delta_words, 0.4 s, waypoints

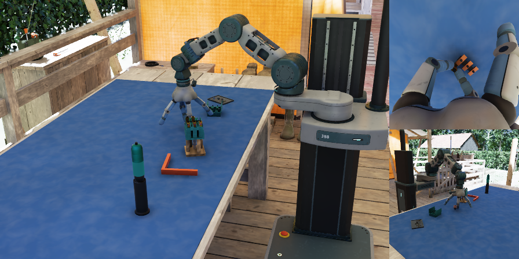R -59 780 1916, 4 100 1, 31 0 -95, 8, tips 0 -13 157, 114 0 146, 0 14 157, -114 0 146. Base. Camera 823, -1 40 92, 100 3 0

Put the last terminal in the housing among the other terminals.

R left 8 down 2 near 2 tipnear 1 tipleft 2 close 8t500502499i500500500m500496498r500500500 B500500500
